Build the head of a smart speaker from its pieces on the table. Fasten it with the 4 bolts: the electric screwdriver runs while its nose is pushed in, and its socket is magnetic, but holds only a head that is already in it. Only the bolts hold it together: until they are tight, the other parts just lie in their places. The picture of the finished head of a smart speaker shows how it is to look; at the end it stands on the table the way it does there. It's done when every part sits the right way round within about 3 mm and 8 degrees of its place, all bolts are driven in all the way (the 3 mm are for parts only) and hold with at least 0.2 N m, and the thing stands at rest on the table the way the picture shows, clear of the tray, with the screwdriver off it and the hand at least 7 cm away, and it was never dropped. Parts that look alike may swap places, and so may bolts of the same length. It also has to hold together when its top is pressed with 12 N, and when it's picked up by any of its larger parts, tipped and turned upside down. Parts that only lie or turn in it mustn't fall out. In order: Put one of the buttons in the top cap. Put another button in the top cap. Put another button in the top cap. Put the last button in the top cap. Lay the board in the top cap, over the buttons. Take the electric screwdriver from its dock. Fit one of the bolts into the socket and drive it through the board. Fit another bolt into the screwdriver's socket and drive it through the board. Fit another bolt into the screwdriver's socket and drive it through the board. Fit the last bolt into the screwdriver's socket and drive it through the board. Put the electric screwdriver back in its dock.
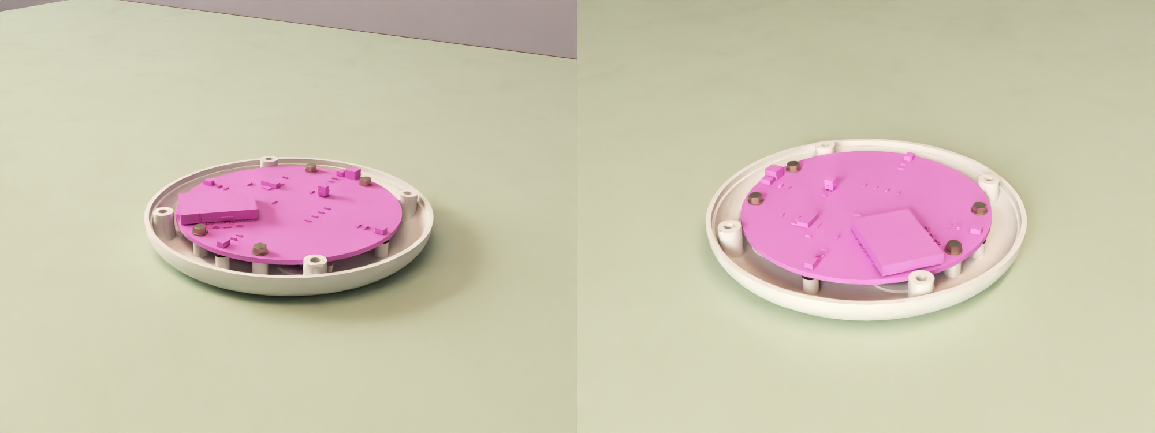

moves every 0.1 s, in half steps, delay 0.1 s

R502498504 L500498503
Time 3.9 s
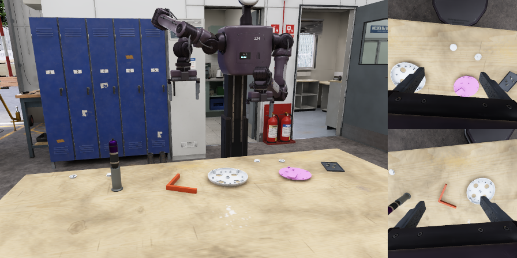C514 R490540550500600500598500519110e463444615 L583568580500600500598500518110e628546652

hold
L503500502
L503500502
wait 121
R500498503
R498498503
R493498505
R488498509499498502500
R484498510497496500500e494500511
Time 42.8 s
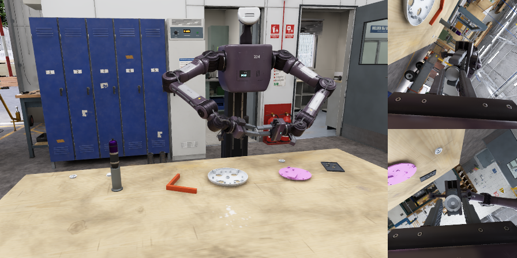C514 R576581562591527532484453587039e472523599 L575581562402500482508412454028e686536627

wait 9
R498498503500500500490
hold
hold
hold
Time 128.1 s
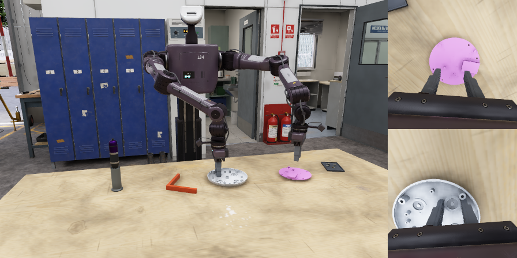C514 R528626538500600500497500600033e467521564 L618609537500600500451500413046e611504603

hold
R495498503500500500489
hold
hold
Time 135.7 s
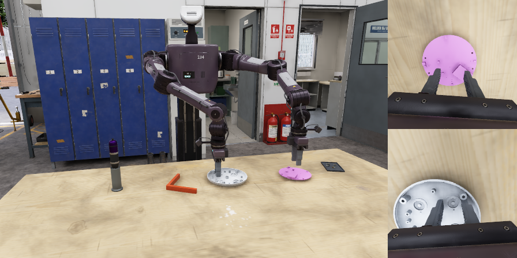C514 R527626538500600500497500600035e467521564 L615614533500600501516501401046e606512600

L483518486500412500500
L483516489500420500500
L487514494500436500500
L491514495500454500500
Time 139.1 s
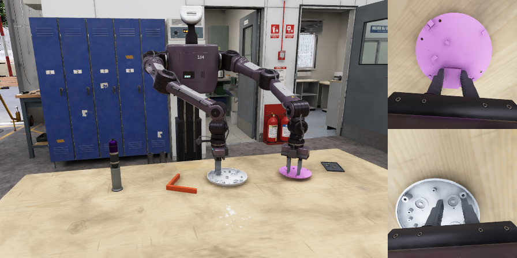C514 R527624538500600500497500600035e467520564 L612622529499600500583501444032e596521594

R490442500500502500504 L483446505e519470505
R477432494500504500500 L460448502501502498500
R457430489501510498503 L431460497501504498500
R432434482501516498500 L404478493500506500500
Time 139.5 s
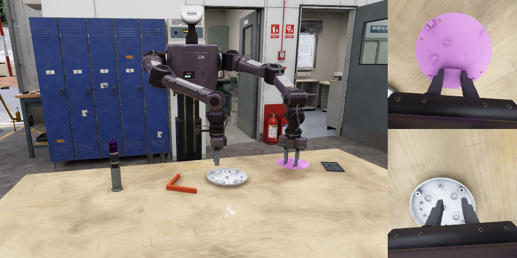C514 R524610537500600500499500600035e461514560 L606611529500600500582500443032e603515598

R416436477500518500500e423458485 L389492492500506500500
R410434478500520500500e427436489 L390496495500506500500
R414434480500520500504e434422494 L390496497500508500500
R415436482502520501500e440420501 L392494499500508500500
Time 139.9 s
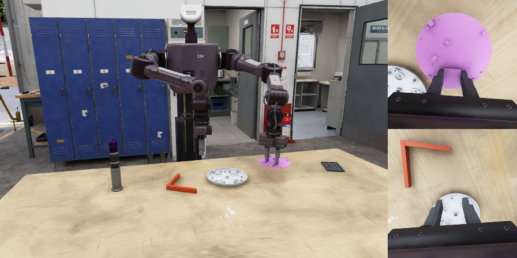C514 R507596531501600499514501599038e443504557 L583610527500600500579500439032e599515595

R414438483502520501506e440432509 L391494496500506500500
R412438482500520500500 L393490494500506500500
R411444481500522500503e437460519 L388492496500508500500
R409450477502522501500 L387492495500508500500
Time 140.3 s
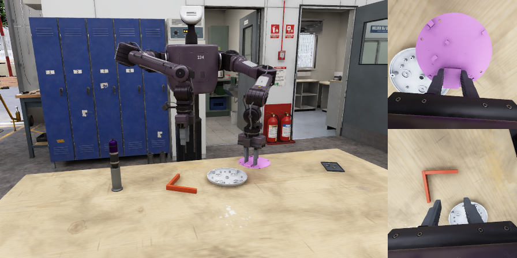C514 R485581527501600499531501595047e423486560 L556608525500600500576500434032e588517588

R407454475502522501500e449468523 L391498496500506500500
R405460476500522500500 L397502495500506500500
R405464476500522500505 L418514497
R400468478502524501500e453488527 L447534499499502502500
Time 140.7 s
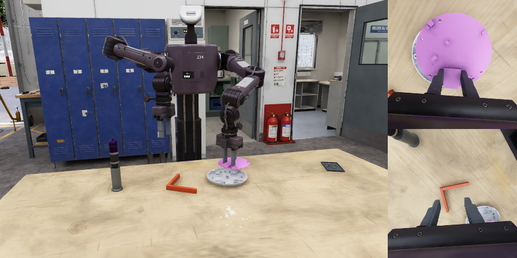C514 R467573521501600499545500589052e413482565 L536609524500600501573500431032e575518583

R402472476500524503500 L476540501499502502500
R402480476499524502500e466492524 L495526503
R400486478500524500505 L502512504
R398486478500524500500 L502506504
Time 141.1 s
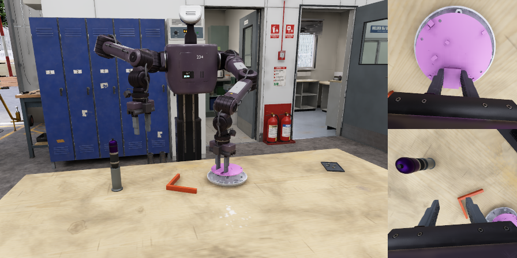C514 R445569515500600500560500580057e402479572 L531616524500600500572500431032e567521583

R401488481499524502500 L502506504
R411488481499522502500 L502506504
R431492484499516502503 L502504504
R458496492500510503500e504496498 L503502505
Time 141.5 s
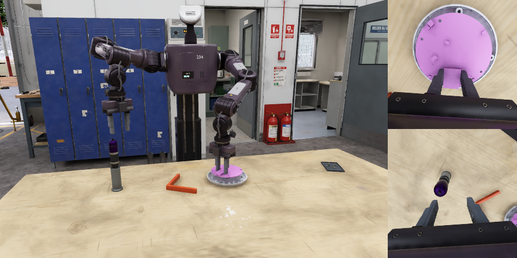C514 R424566511501600500573500568060e395481577 L530618524500600500572500431032e567522583

R478498498502506501500 L503500505
hold
hold
R502500504499500502500
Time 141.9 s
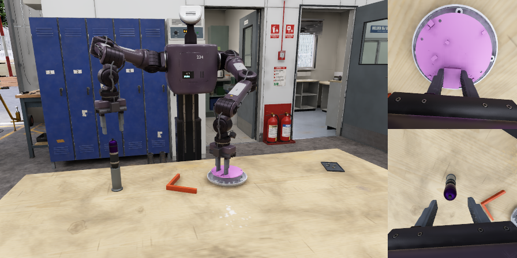C514 R419566509500600500576500566060e394480578 L531618524500600500572500431032e567523583

hold
hold
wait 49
L502500504
L502506501
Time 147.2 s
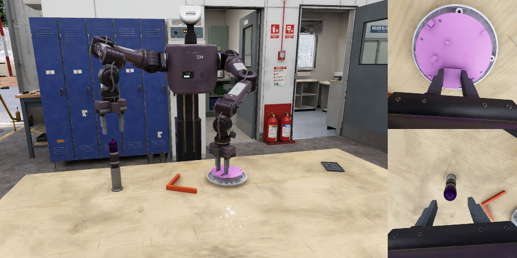C514 R419567509500600500576500566060e394480578 L531618524500600500572500431032e567522583

L500510500
L500510500
L502508501
L503506502
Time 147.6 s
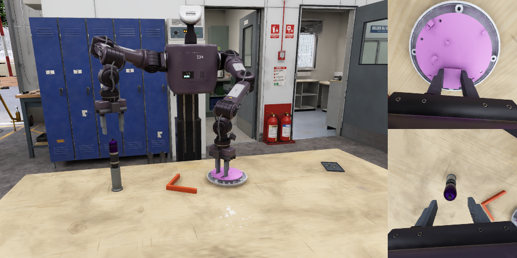C514 R419567509500600500576500566060e394480578 L530621523500600500572500431032e564523583

L502506504
L502504504
L502504504
L501504506
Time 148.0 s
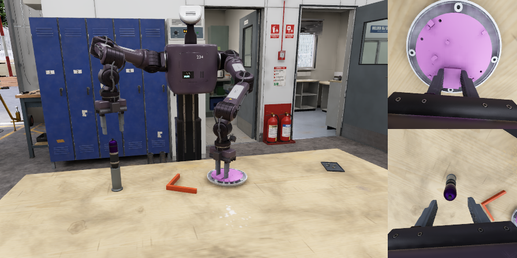C514 R419566509500600500576500566060e394480578 L531623523500600500572500431032e563524583

L501502506
hold
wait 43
L503498502
hold
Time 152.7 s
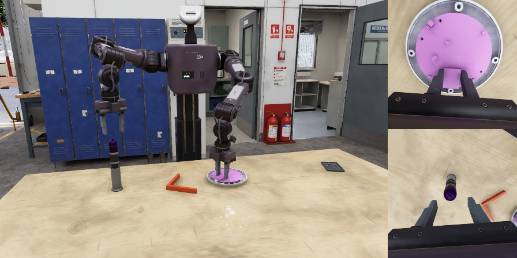C514 R419566510500600500576500566060e394480578 L531623523500600500572500431032e563525583

hold
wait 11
L502498507
L502498507500502500500
hold
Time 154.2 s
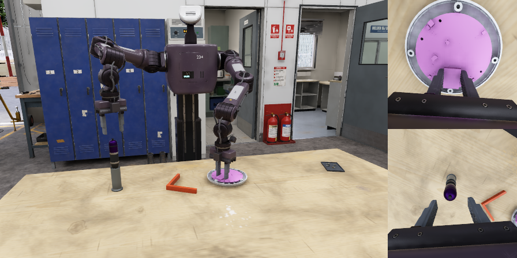C514 R419567509500600500576500566060e394480578 L531623523500600500572500431032e563525583

hold
hold
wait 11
L502498504500498500500
hold
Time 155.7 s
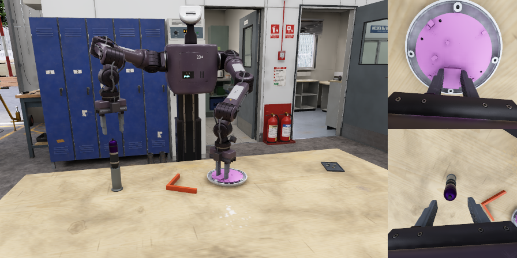C514 R419567509500600500576500566060e394480578 L531623523500600501572501430032e563524583

hold
hold
hold
hold
L501498506
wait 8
L502498504500500500514
L502498504500500500510
hold
hold
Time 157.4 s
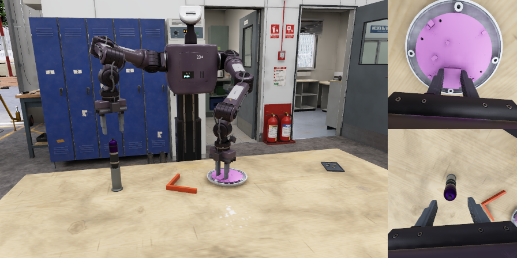C514 R419566510500600500576500566060e394480578 L531623523500600500572500431032e563525583

hold
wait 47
R499504502
R496516499500500500496
R496532499
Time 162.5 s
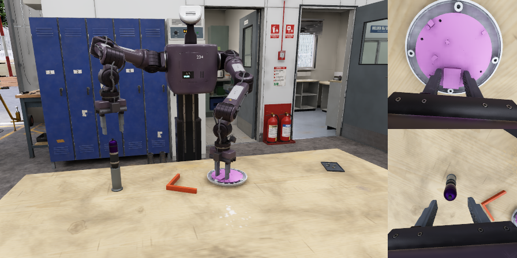C514 R419567509500600500576500566060e394481577 L531623523500600500572500431042e563525583

R498544499500500500491
R500548500
R502548501498500499493
R500546503
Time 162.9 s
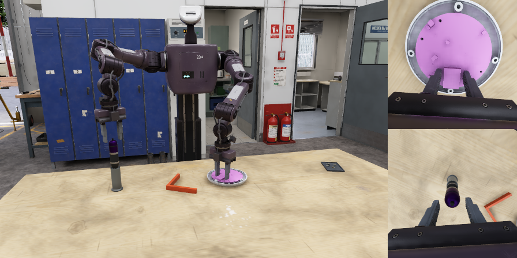C514 R418576509500600501576500566051e395484576 L531623523500600500572500431042e563525583

R502546504
R502538504
R500526503499500502500
R502516501
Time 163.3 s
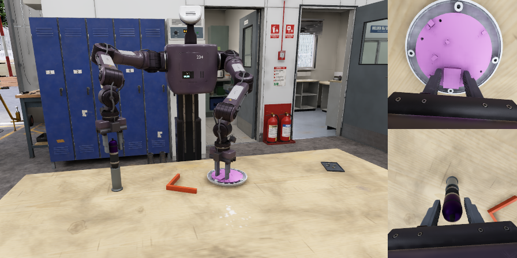C514 R418586509500600500576500566046e396489574 L531623523500600500572500431042e563525583

R502512501
R500508503
R501504506
hold
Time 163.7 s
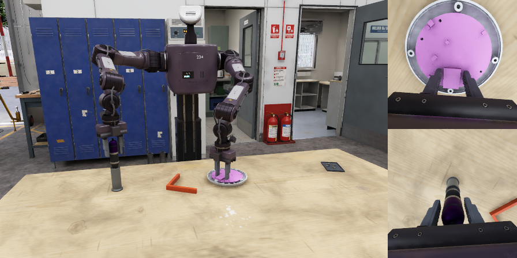C514 R418590508500600500576500565046e396490574 L531623523500600500572500431042e563525583

hold
R502498504500500500460
R502498504500500500460
R500498503500500500460
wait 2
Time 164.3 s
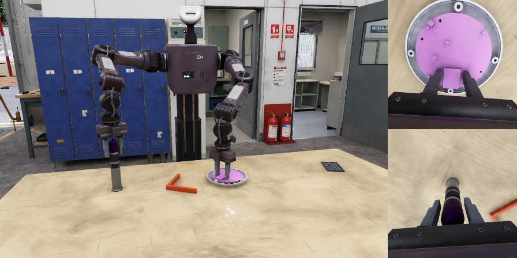C514 R418590509500600500576500565039e396490574 L531623523500600500572500431042e563525583

R503496502500500500461
hold
hold
hold
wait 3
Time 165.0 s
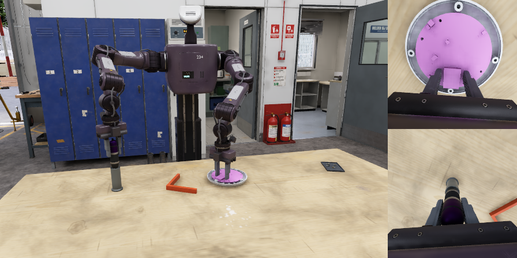C514 R418590509500600500576500565034e396490574 L531623523500600500572500431042e563525583

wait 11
R500490503e507492495 L501492506
R500478503 L502480507
R500458503 L503466505
R502434504 L503458505
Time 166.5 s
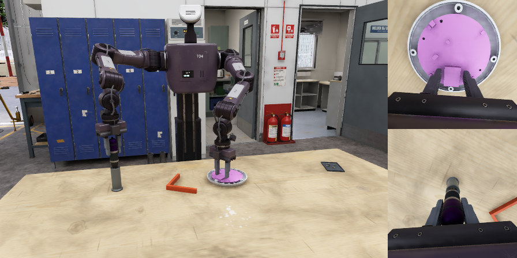C514 R418588508500600500576500566034e396489574 L531621523500600500572500431042e564523583

R502420504 L514450508500502500503
R502420504 L529446515500508500500
R502420504 L554458522500516500494
R505418507e509468502 L582478529500522500500
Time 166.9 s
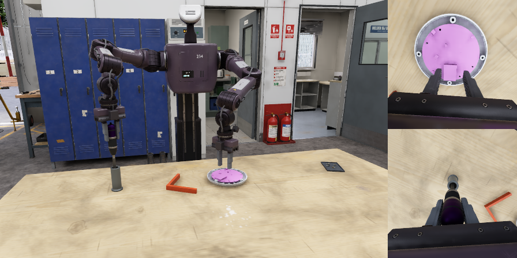C514 R418572508500600500576500566034e394484577 L535610525500600500569500427042e572519583

R528436509 L598490534502526501490e581486526
R566466513 L604490533502528501500
R595490519e534484476 L605490532500526500490
R606502520 L604494533500526500500
